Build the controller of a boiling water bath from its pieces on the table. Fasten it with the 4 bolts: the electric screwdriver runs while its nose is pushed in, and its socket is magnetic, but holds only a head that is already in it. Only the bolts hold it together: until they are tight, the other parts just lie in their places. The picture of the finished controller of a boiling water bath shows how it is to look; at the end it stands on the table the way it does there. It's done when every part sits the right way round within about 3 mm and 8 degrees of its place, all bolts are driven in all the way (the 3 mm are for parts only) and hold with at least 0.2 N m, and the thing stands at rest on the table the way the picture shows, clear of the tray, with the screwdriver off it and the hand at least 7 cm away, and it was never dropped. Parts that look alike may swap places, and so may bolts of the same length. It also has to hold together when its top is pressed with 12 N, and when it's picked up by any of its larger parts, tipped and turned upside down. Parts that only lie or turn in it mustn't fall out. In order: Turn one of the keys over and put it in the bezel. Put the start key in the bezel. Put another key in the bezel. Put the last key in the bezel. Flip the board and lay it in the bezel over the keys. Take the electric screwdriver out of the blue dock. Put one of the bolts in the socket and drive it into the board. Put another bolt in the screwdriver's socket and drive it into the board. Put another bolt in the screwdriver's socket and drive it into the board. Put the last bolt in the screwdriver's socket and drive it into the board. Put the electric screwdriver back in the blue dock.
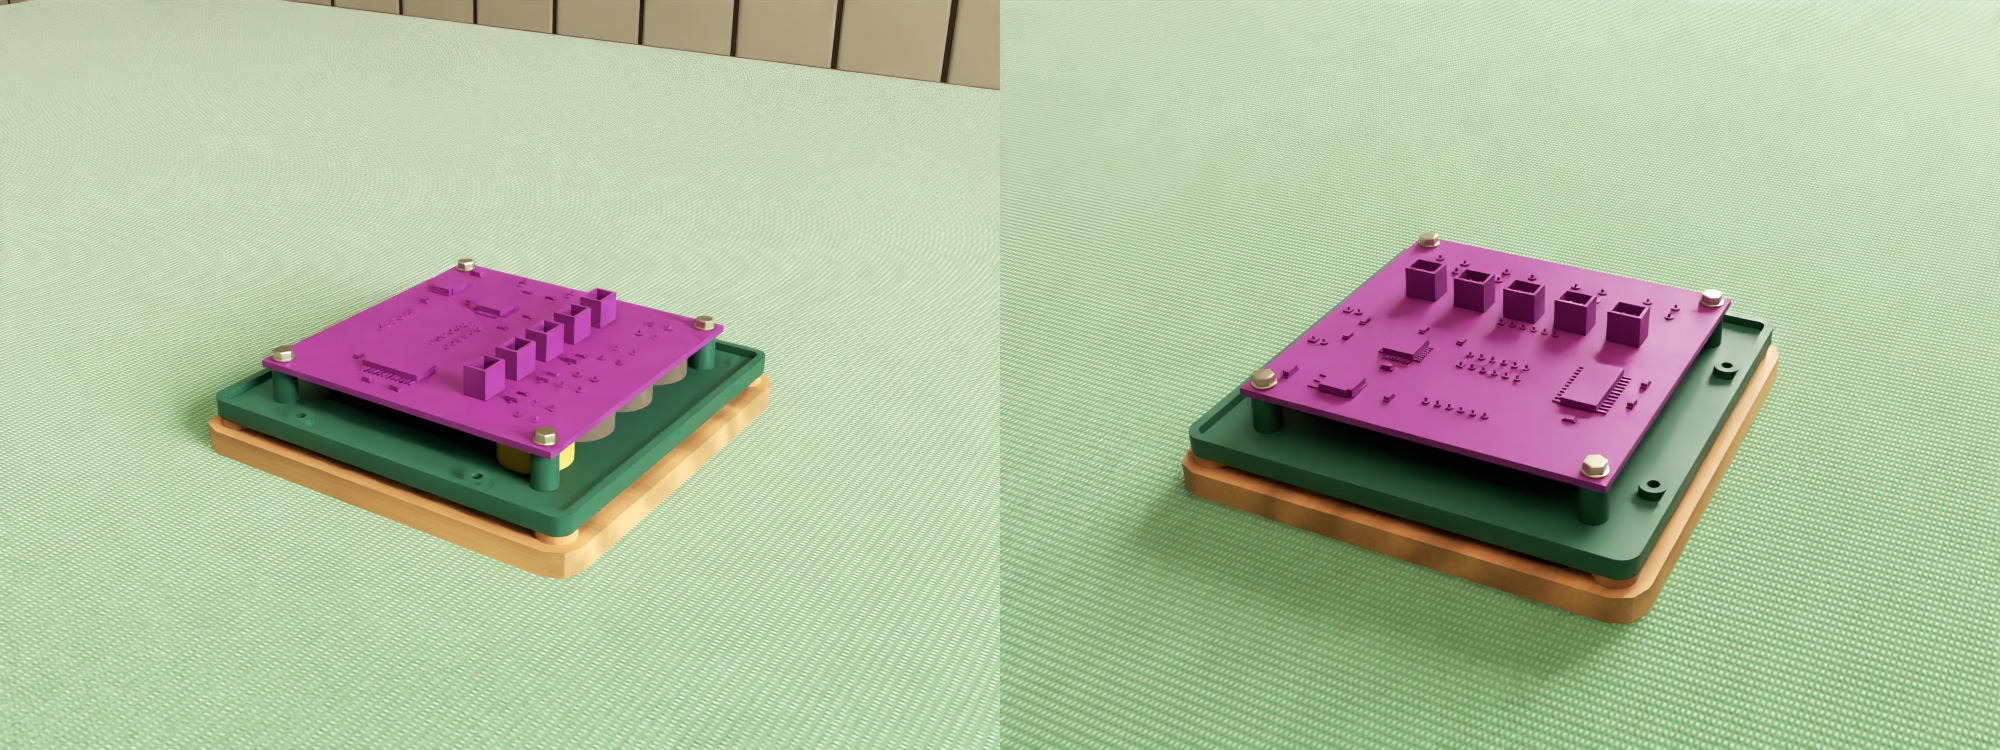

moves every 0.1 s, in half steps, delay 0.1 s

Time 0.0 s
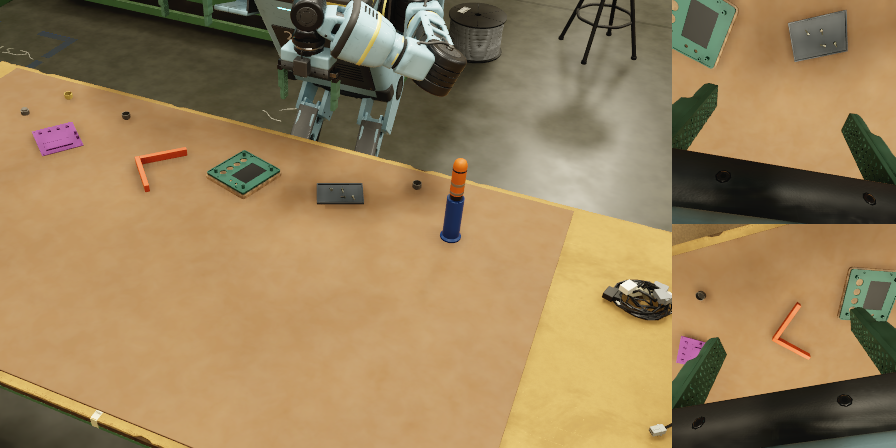C539 R412703696499600500591500459110e361684740 L488719628499600500591501459110e558698629

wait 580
R498500501
R492498501500502500500
R479498506500508500500e494494525
R460504508500520500500e491488550
R443512512500534500484e487490571
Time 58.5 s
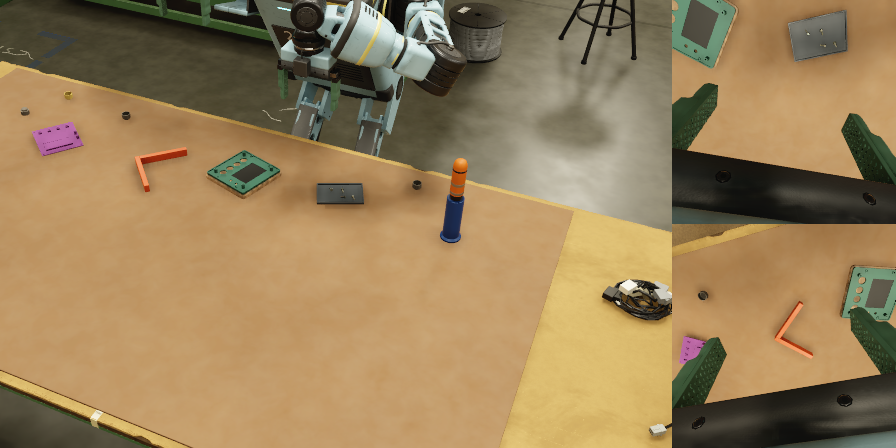C539 R410703697499600500590501457110e360684742 L488719627499600501591501459110e558698629

R427522516500548500500e486502579
R417530517500558500460
R415536518500564500460
R418540519500566500460
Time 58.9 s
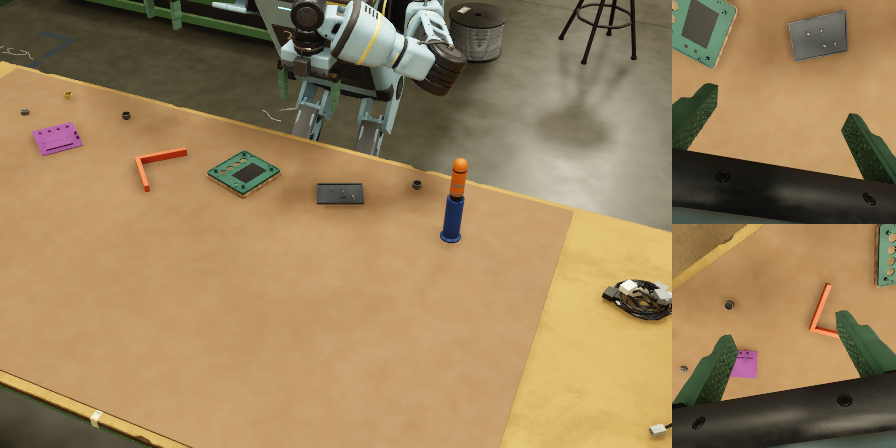C539 R396707700500600500571500429080e357685758 L488719628499600500591501459110e558698629

R414542521500568500460
R412544521501568502470
R412544521501566502500
R413544519501566502500
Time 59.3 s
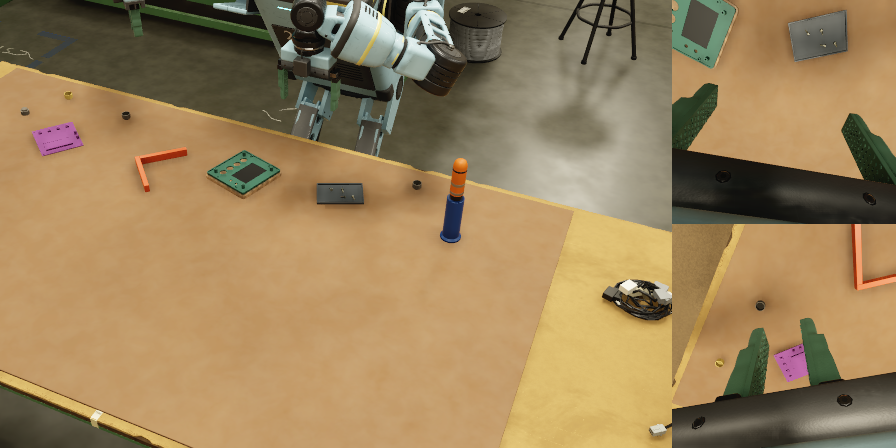C539 R377717704500600501528501404022e356693771 L488719628499600500591501459110e558698629

R413544519499566503500
R414544521498566501500
R414546521500566500500
R416548520501566502500
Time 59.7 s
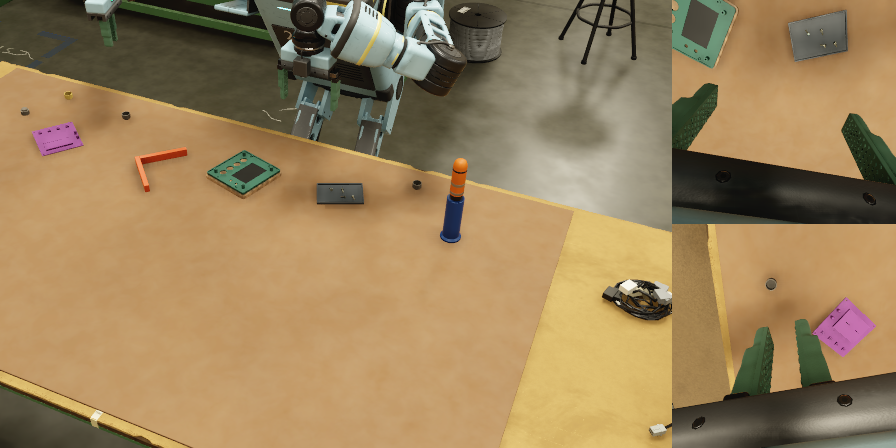C539 R359726709500600500479500402021e357698780 L488719628499600501591501459110e558698629

R415550518501564502500
R413550519500558500500
R415550518498544501500
R417548517499528503500
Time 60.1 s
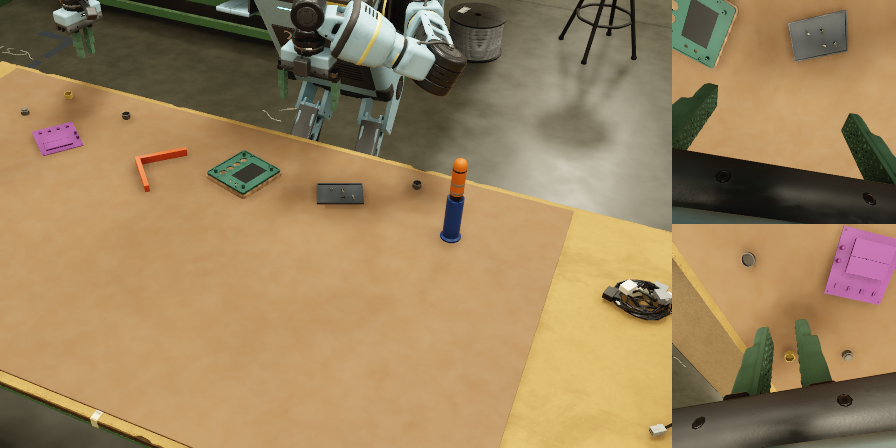C539 R340737713501600501436501423021e358701785 L488719628499600500591501459110e558698629

R417548517501514502500
R419550517500504500500
R419550517
R419550517e494498479
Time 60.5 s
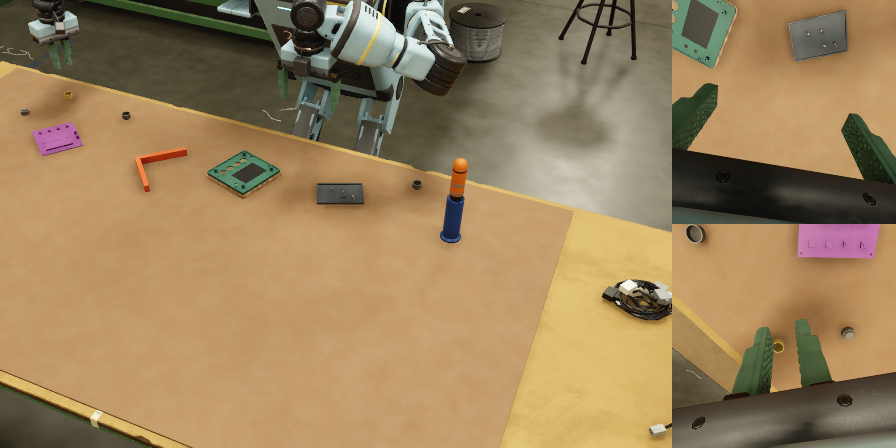C539 R322748717501600501426501433021e358702784 L488719628499600500591501459110e558698629

R419552517
R421554518
R425558517
R430558513
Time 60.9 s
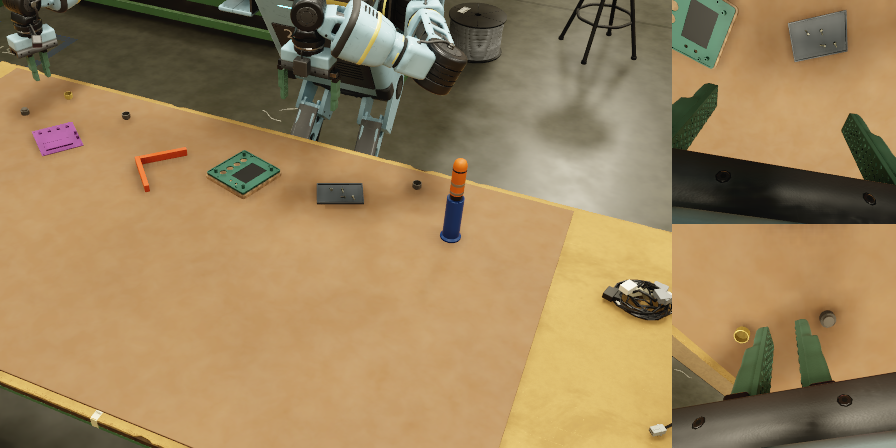C539 R305759722501600501426502433021e356703777 L488720628500600501591501459110e558697629

R440556509499498503500e495510444
R451550505
R463540503
R475534503
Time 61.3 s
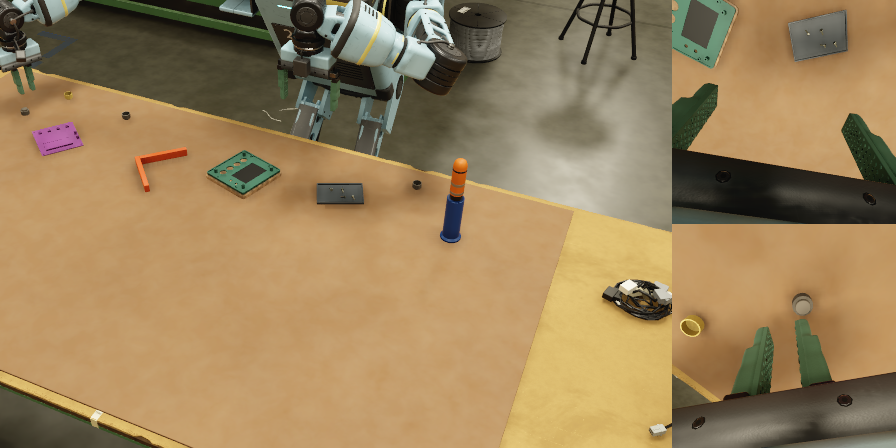C539 R292771725500600501426501433021e355706766 L488719628499600500591501459110e558697629

R485522501
R494512500
R497504499
hold
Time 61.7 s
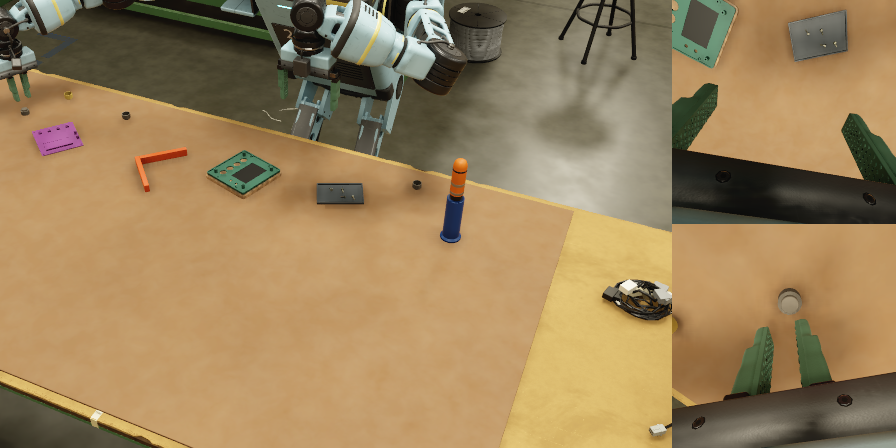C539 R288776725500600501426501432021e356709759 L488719628499600500591501459110e558697629

hold
hold
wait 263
R501502497
R502506493
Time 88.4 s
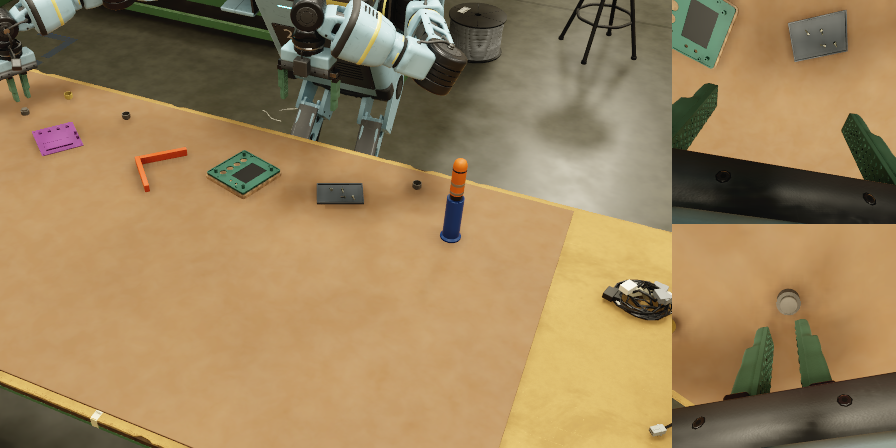C539 R288776725500600501426500432021e356709759 L488719628499600501591501459110e558697629

R504510488
R505518483
R506522483
R504520488
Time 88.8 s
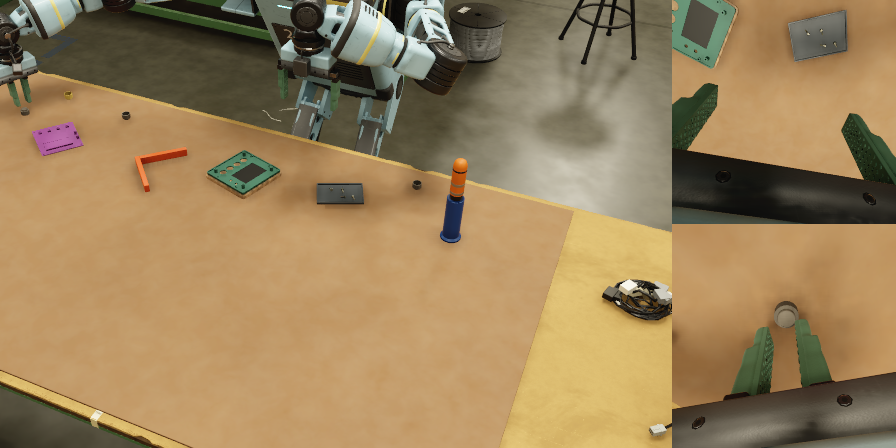C539 R289779722500600501426500432021e356710757 L488719628499600500591501459110e558697629

R501516496
R499512498
R499508498
hold
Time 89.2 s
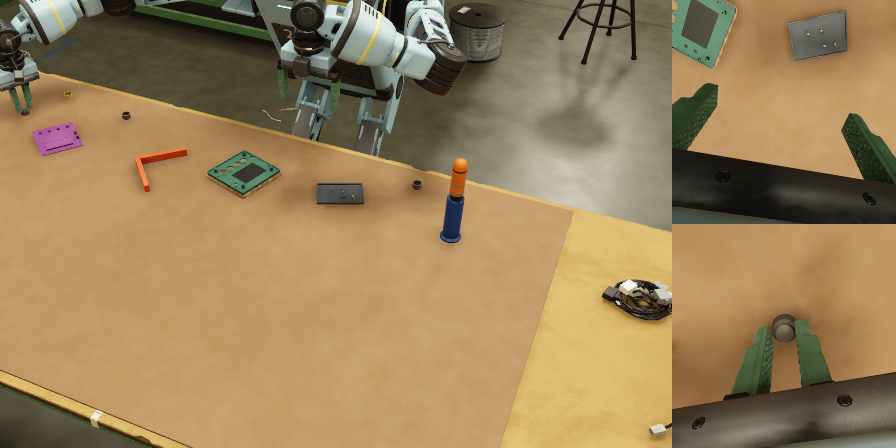C539 R289782721500600501426500432021e356712755 L488719628499600500591501459110e558697629

hold
R500500500500500500489
hold
hold
hold
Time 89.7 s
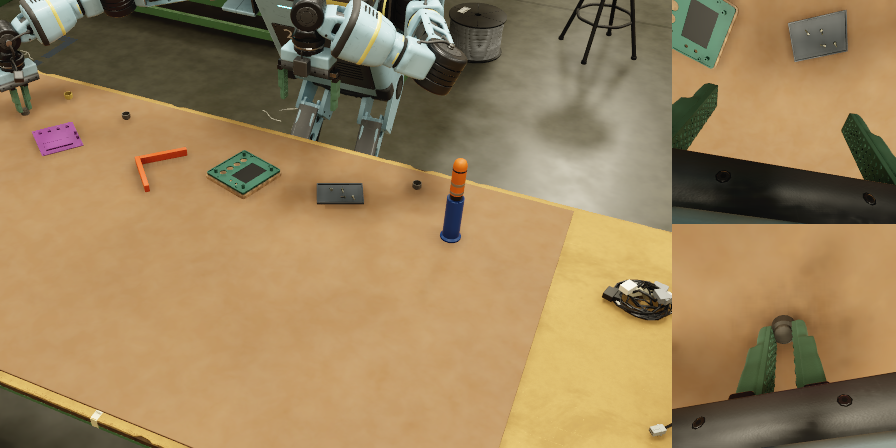C539 R289782721500600501426500432015e356712755 L488719628499600500591501459110e558697629

hold
hold
R500500500500500500490
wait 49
R502498499 L500498500
R504492499 L500494500
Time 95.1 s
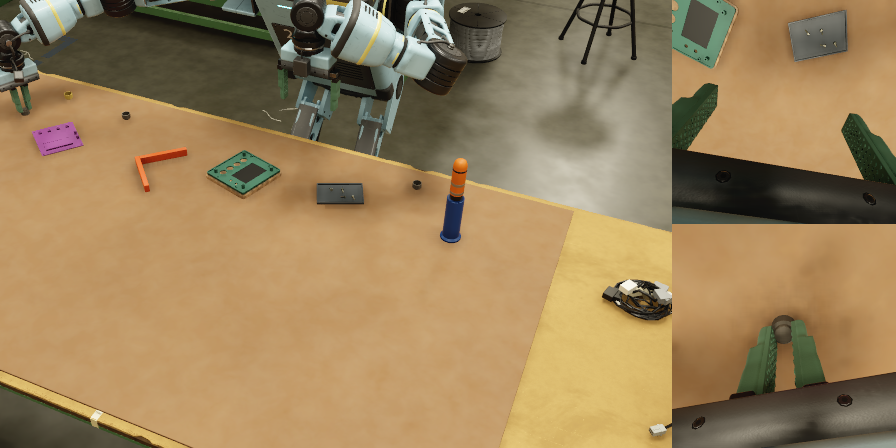C539 R289782721500600501426500432015e356712755 L488719628499600501591501459110e558697629

R509484497499500498500 L498488501500498500500e503480501
R526470490498498494500 L495482504501490504500e508466504
R545460484497496491500 L493478509505480507500e513462506
R565454474493494486500e498474552 L489484510507468512500e522462507
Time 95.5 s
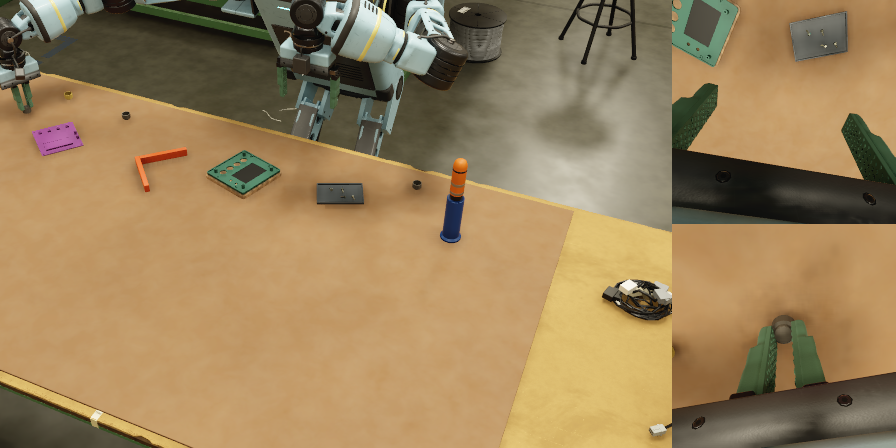C539 R292779720502600500427501432015e356710759 L487717628499600501593502462110e558694630

R580460469491492482500 L487502511512454515500e528474507
R587464464490490478500e500498540 L487510511516444515500
R588462455487488475500 L487506511518442519500e531504504
R591476458489488474500e499504522 L491522510521440516500
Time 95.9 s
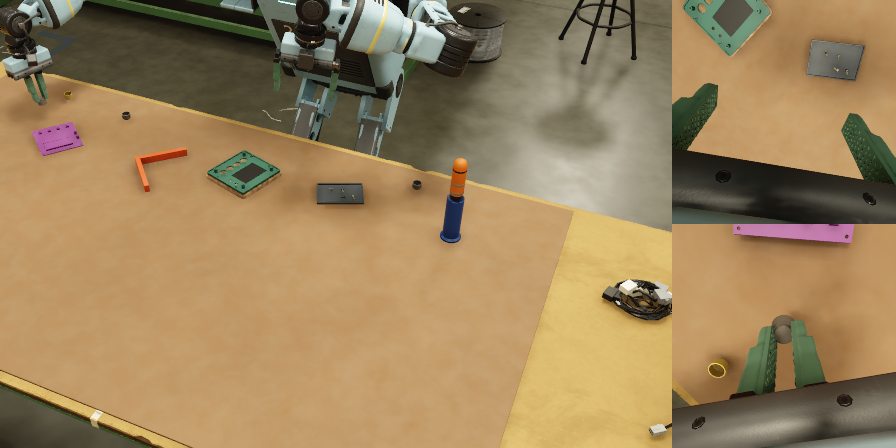C539 R307769713513599494431505428015e356704769 L484715630487599506599513494110e563689631

R589468457485490478500 L488510509521440518500e536512504
R593478462487490477500 L489522510527438516500
R591470458485490476500 L486508509529440515467
R596480459485490476500 L488520509532442512500
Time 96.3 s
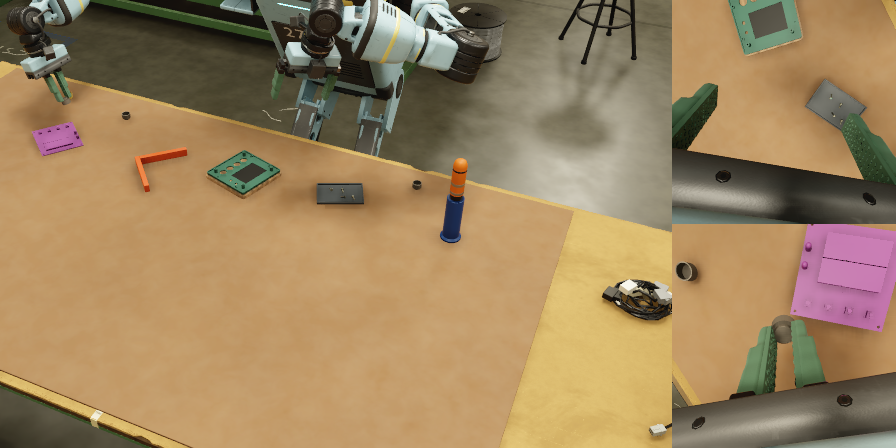C539 R327764705530595487438509422015e356704773 L482718632471595513589522540110e571692631

R596480454485490478500 L488516507534442511460
R598480454485490478500 L488514509536444510460
R598478454484490478500 L491514510539444509460
R593476458484492478500 L490514508542444510469e533520509
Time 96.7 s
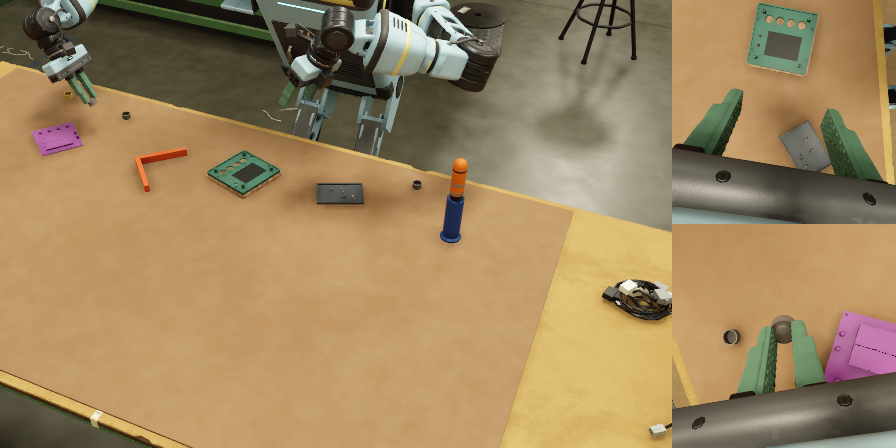C539 R347760696546587481446510416015e356704775 L479722634456587520561513578063e576698632

R589474459484492478500 L488514509546446509500
R590476461482492479500 L488514509547448506500
R590478461482492479500 L488510509549450506500
R589480459482494479500 L490512508551454505500
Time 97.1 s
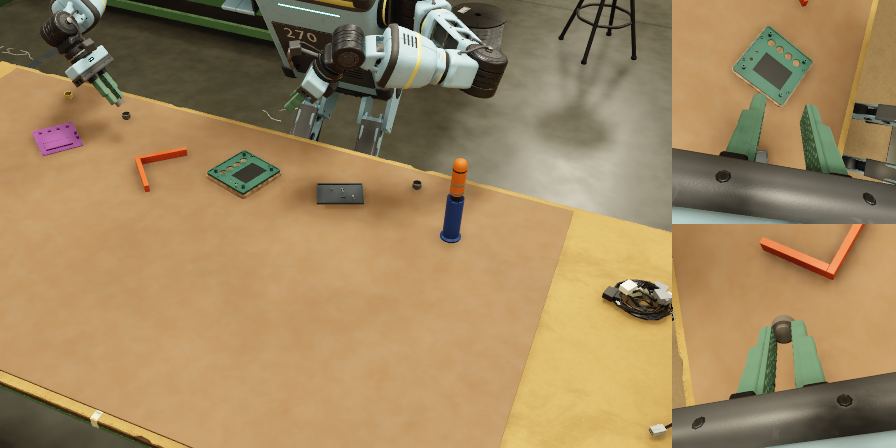C539 R367754687560576474453507412015e356706774 L477725636441576527525485596032e583703634

R591480456482494479500e498504482 L489512506553456504500
R589480459482492479500 L488512507552458502500e520518508
R591478463482492479500 L488512509554460502500
R591478465482494479500e499508479 L488510509558462502500
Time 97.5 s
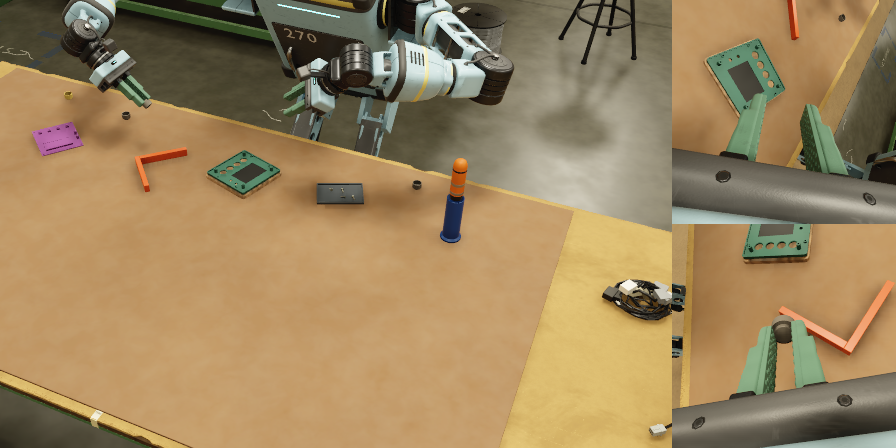C539 R387750678572562469459502409015e356707771 L475728637430563532494449586032e587708636

R591476463481496482500 L488510507560464501500
R592478460481496482500 L489512506562466501500
R592482460480496480500 L490512508563470498500
R590482461480496480500 L490510508563474498500
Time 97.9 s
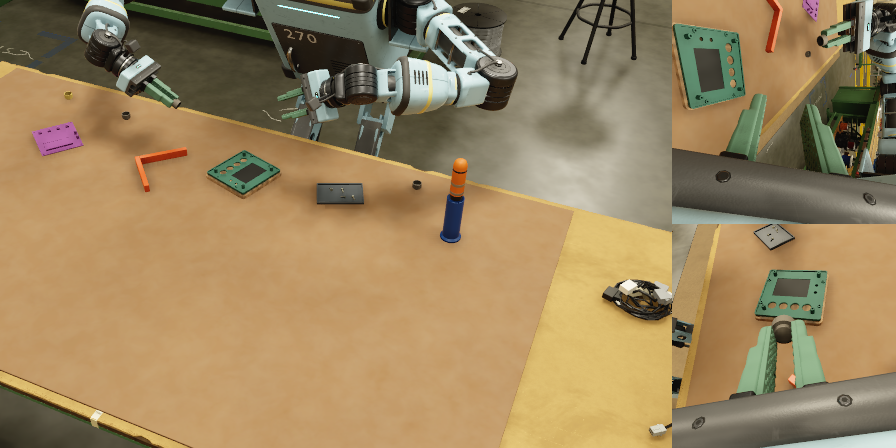C539 R407745670581546464462495408015e356710765 L472730639420547536475418551032e591713638

R586484462481496482500e505524456 L488510507565476498500
R586484460481496482500 L488508507568478499500
R587482460481498482500 L488508507568480499500
R587480460480498480500 L488508507567484497500
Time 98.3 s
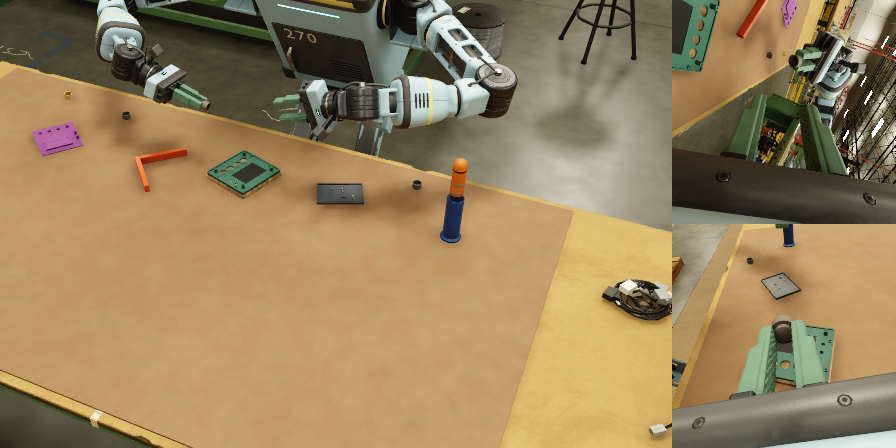C539 R426742661588529462464487408015e357716756 L470732640413529540469405501032e592719640

R586480462480498480500e518542444 L488506507567488497500
R578482463481500483500 L486508509565490498500
R569484466484500485500 L484508510563492496500
R557488475487500488500 L483506511550496497500
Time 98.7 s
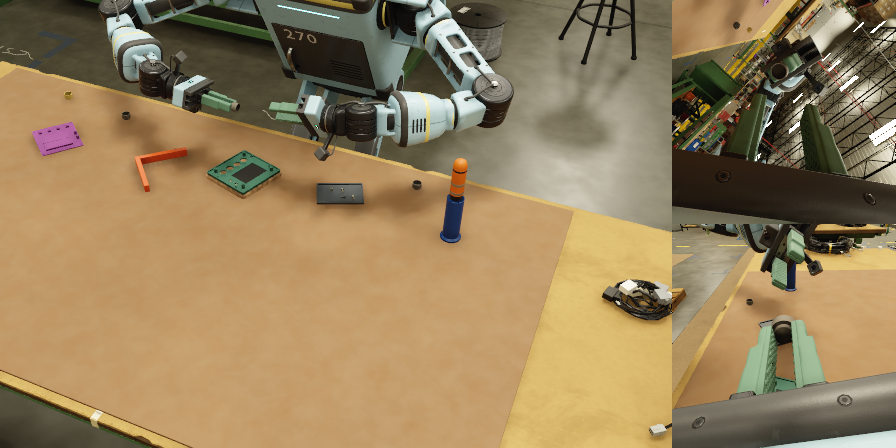C539 R444738653591511460463478410015e361725744 L467734642409511541469418452032e591726641

R543492484490500491500 L483506511536498500500
R528494490 L484504510519500499500
R515496495 L489502506508500499500
R506498498 L494500502
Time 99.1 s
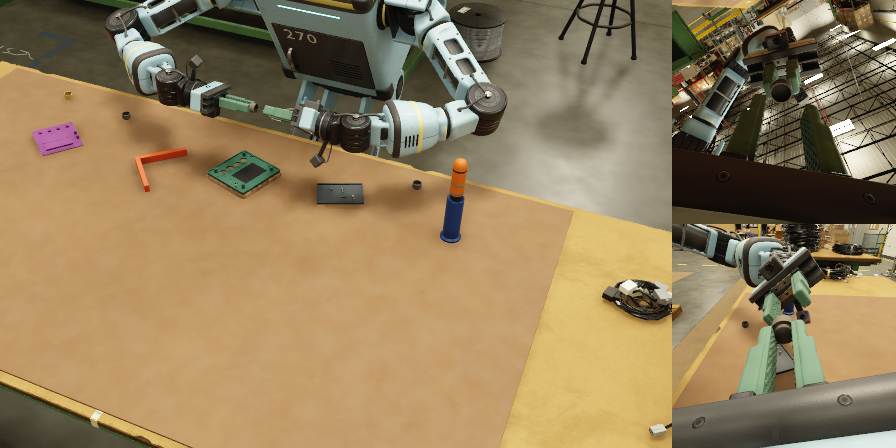C539 R454736649592501460462475411015e365731737 L463735644409500541469435430032e588731642

hold
R500500500499500498500
hold
R500500500500500500500
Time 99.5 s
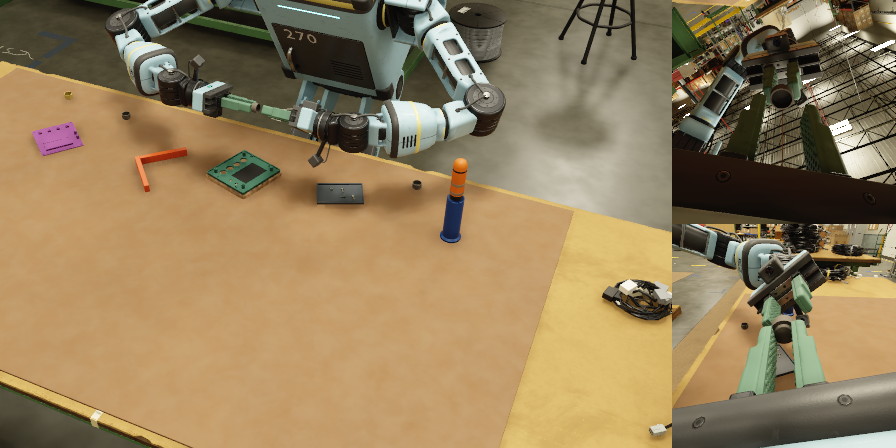C539 R455735649592501460461475411015e365732737 L463735644409500540469436430032e587732642

hold
hold
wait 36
L498500501
L494500502
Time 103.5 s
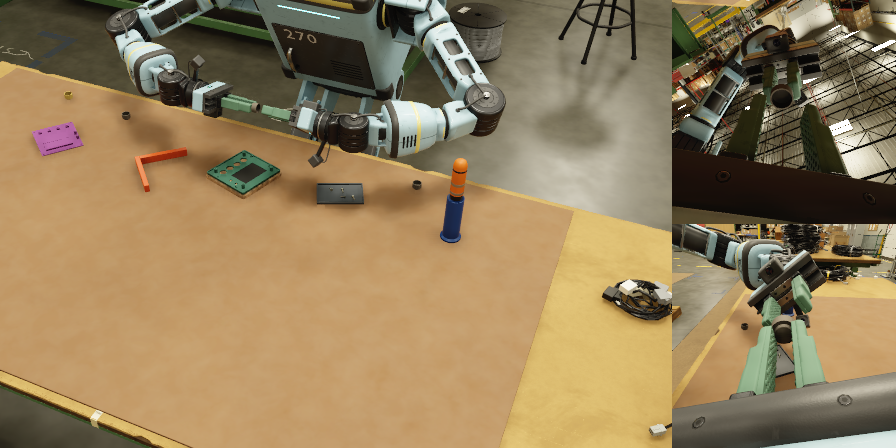C539 R455735649592501460461475411015e365732737 L463735644409500540469436430032e587731642

L488500507
L481500511e485496493
L476500515
L477500513
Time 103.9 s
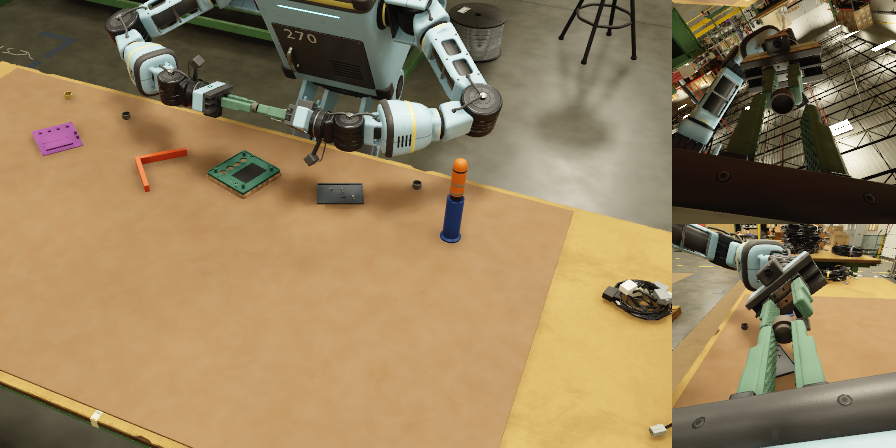C539 R455735649592501460461474411015e365732737 L460735646409500541469436430032e585731641

L480500509
L487500505
L493500505
L496500501
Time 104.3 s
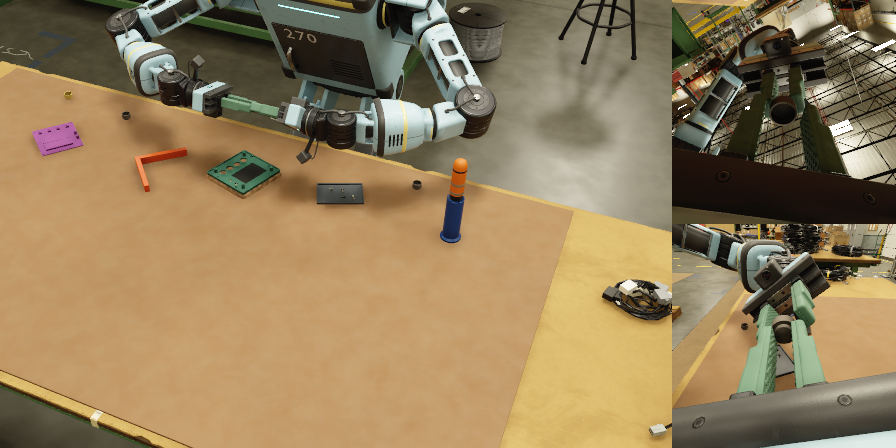C539 R455735649592501460461475411015e365732737 L456735648409500541469436430032e582732639

L498500501
hold
L500500500500500500480
hold
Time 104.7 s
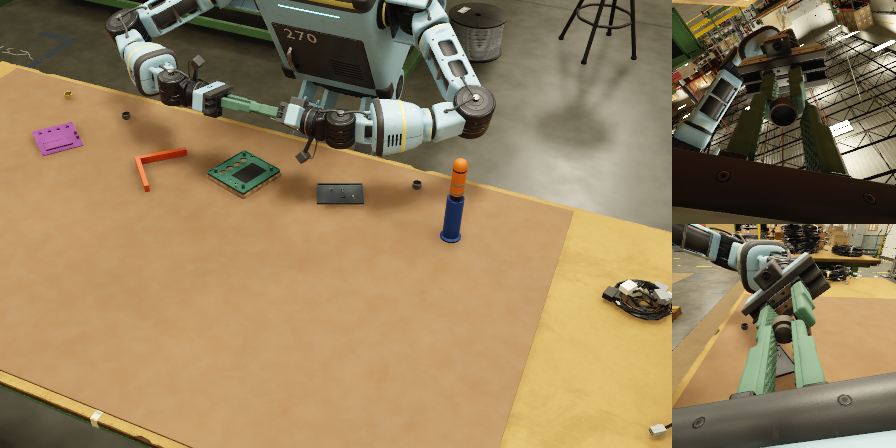C539 R455735649592501460461475411015e365732737 L455735648409500541469436430031e581732639

hold
hold
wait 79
R500502500500500500515
R500502500500500500509
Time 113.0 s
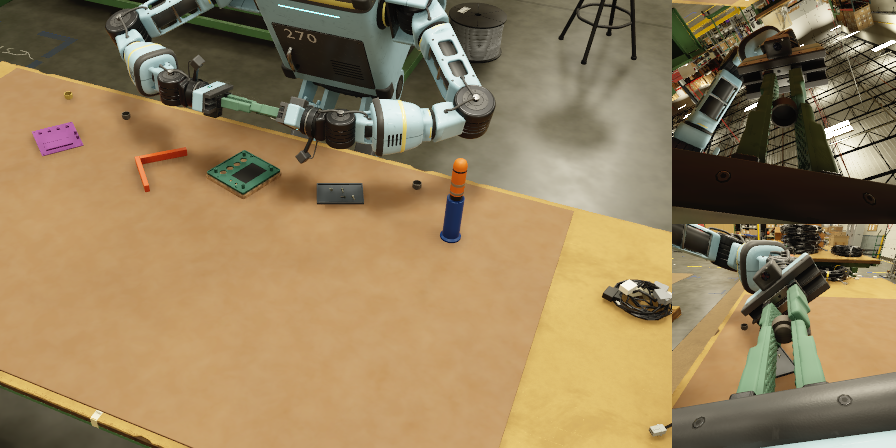C539 R455735649591501460461475411015e365732737 L455735648409500541469436430022e581732639

hold
hold
hold
R494498502 L506502498
R489500504 L511504496
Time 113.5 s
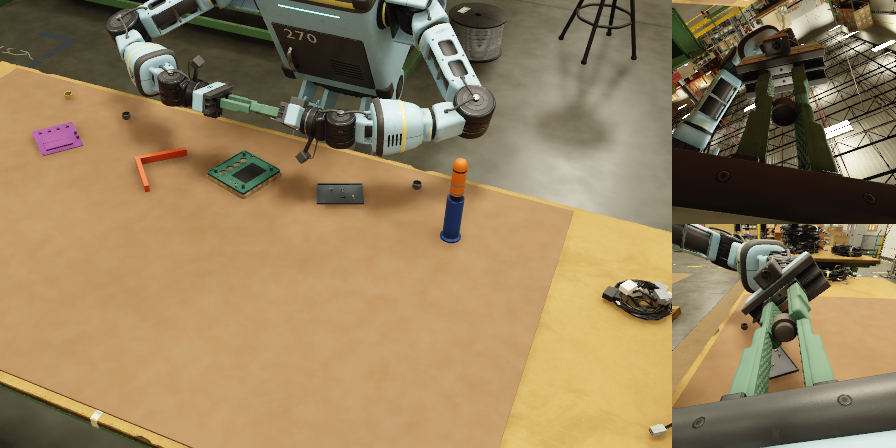C539 R455736649591501460461475411024e365732737 L455735648409500540469436430022e581732639

R476500511503500501500 L516512496492500496500
R463502516505500502500 L512524498482502492500
R451504524516500503500 L499534504468504482500
R445510531532502505500 L487544511456506473500
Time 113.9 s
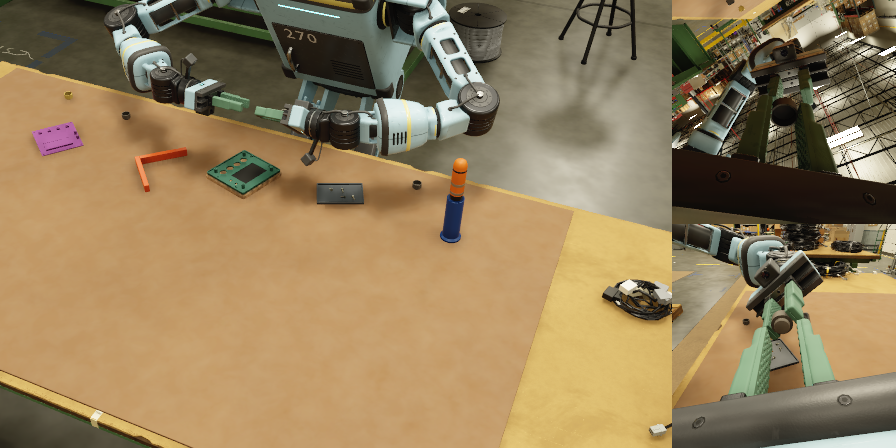C539 R449736651591503460461477411024e363730741 L458739647409508541465431436022e584730639

R441514536546506509500 L480544514449508470500
R439518537555508512504 L476544515445512467500
R438518540561510514500e478418540 L475544513445516465500
R436518540561514516503 L474544511444520463500
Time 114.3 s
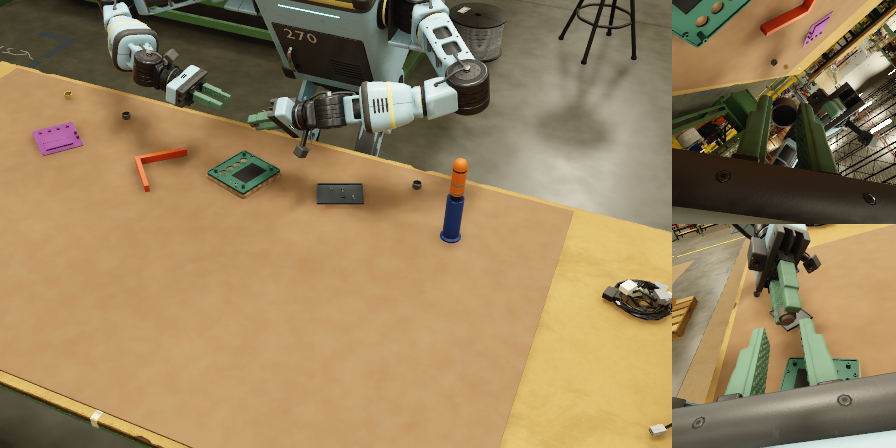C539 R436739659589524460458507410028e358718750 L453748651418543538445423468022e576712632

R435518543561518516500 L474542511446524462500
R433518544561522516500 L477538513447528460500e376376511
R431520544562528518500e497454539 L479540512449532459500
R431520544560532519500 L478540510451534458500e373426536
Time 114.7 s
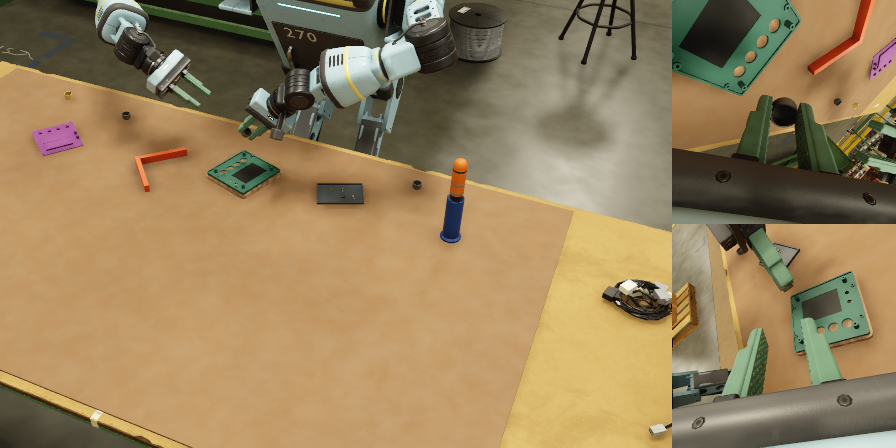C539 R422742668578551465443538428031e355703759 L448757653441576528423437510022e553686631

R432526548560536519500 L483546511458536456500
R432514546554536521504 L481532507461538457500
R432516546551538522500e503476526 L484540510468536459500
R431516544549542523500 L486540507473534461500
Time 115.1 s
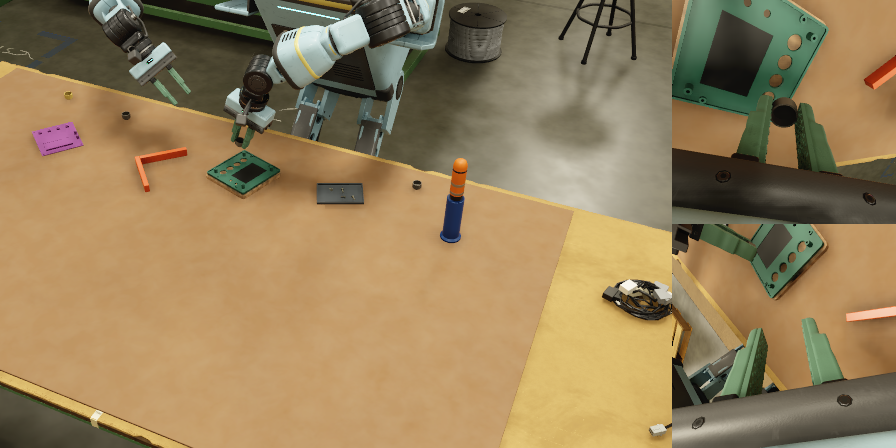C539 R407747678561575473421551466035e355698767 L444766655475596512416472547022e527676638

R431516544545546524497 L488538507479528467500
R434518547544548527500 L494536506487522475500
R432514546538550529500 L497526503493512486500
R427514546536552529500 L498518501496506495500
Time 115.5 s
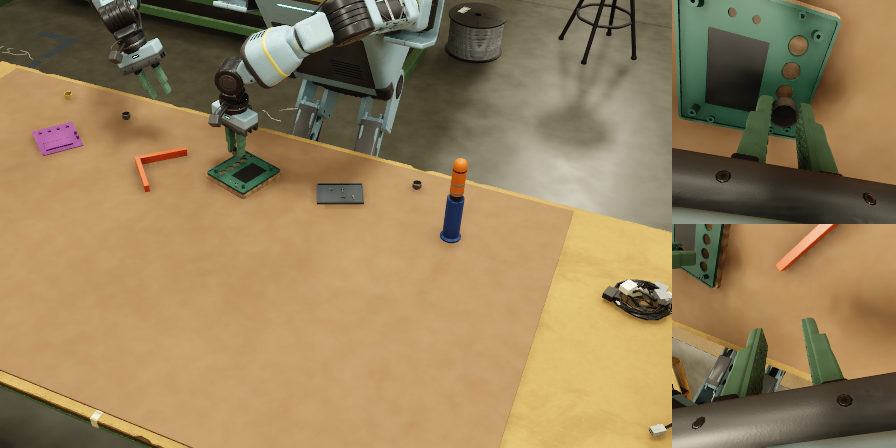C539 R392750688537591483409540511032e356696772 L442774657499600502424498565022e509679646

R428514548532554531500
R428514548528552530500 L498502501500500500500
R425514551521544529500 L500500500
R422516554517536524500
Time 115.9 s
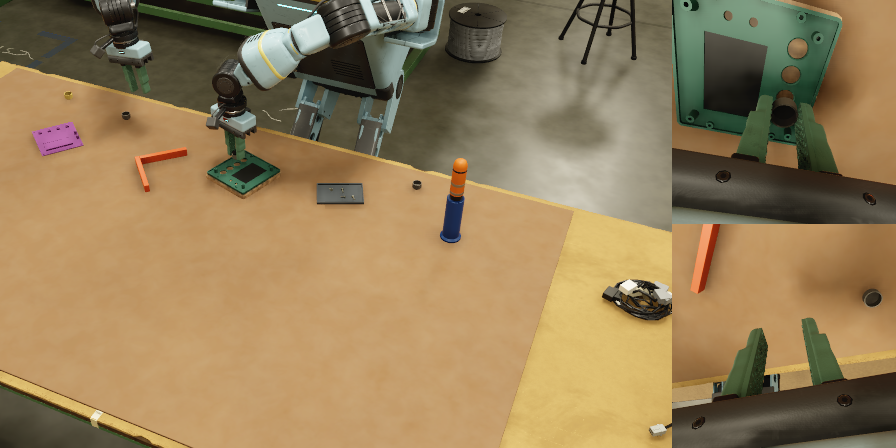C539 R376754698512599494416513552032e356696777 L442776656500600501425500566022e507680647

R421518557510526516500
R419520559505514509500
R419522559504506505500
R419522557
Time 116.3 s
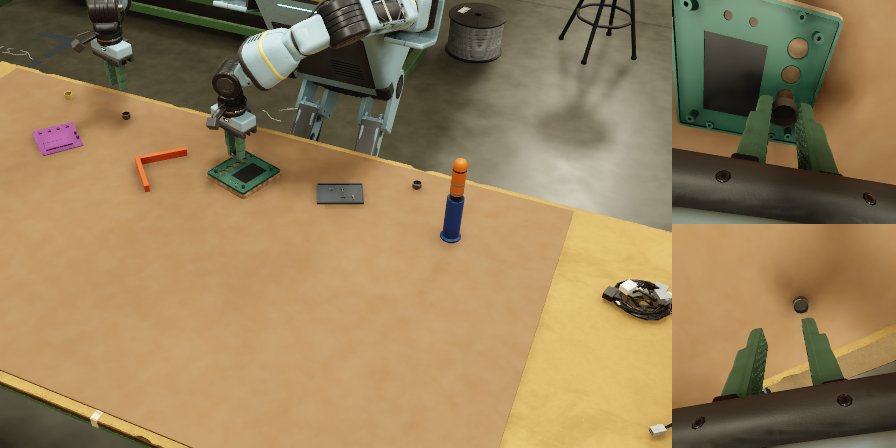C539 R359758710501600500425501566032e358701786 L442776656500600501425499566022e507680647

R421522557e516528543
R421522557
R419522557
R420522555e513516525
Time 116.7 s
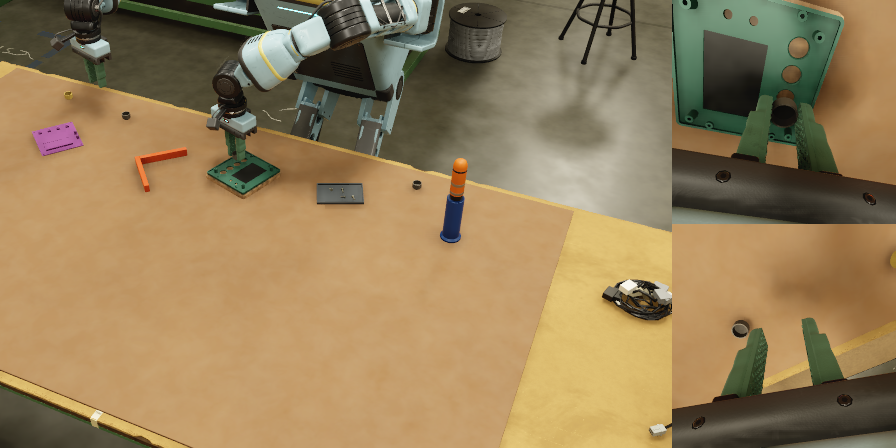C539 R341762723501600500425500566032e362706796 L442776657500600501425499566022e507681647

R422530556 Le495494504
R426532555e507512514
R434532547
R443534542
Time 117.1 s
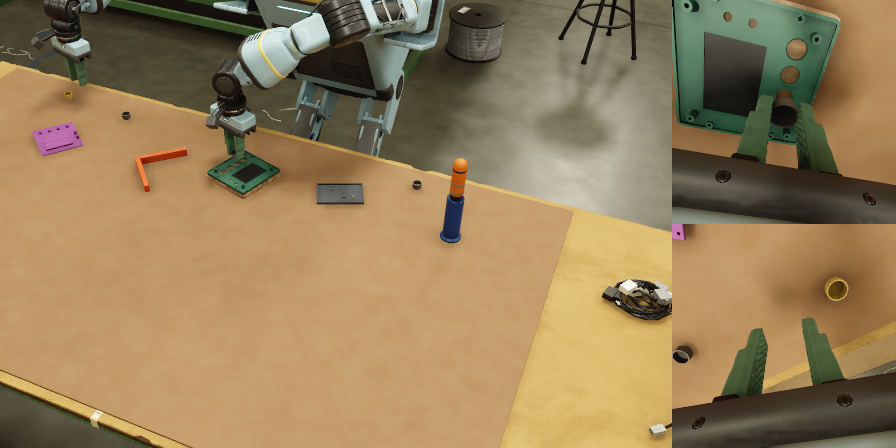C539 R325769735501600501425500566032e364707800 L442776657500600501425499566022e507680648

R453524530
R467528525
R478522515
R488516507
